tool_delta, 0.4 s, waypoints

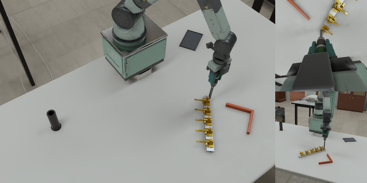R 345 1099 927, 0 100 0, -82 0 -57, 32. Camera 1276, 0 79 61, 100 0 0

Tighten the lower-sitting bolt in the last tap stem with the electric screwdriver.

R500500505500500500490
